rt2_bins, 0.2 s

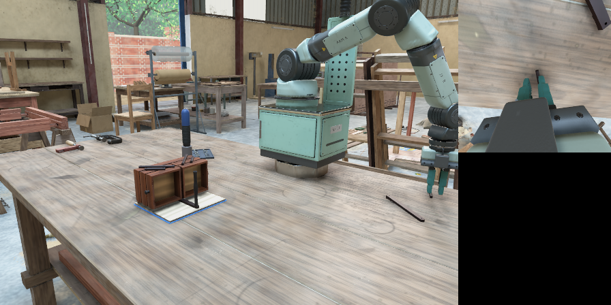R -60 430 23, 0 0 -100, 32 -95 0, 18. Camera 1030 668 389, -68 -69 -26, -71 70 -1

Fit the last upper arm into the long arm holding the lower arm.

0 128 128 127 128 128 128 207
